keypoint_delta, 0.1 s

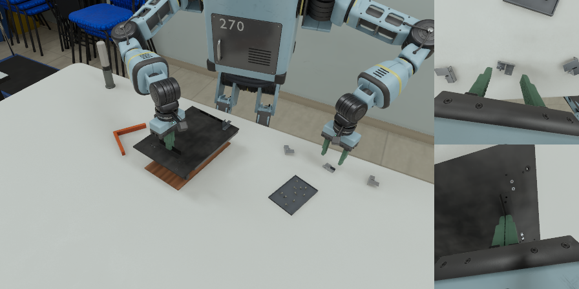R -137 707 778, 0 100 -1, -61 -1 -79, 0. L 426 762 797, 0 100 0, -69 0 72, 56. Base. Camera 826, 2 67 74, 100 -3 0

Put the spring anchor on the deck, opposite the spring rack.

R500504499
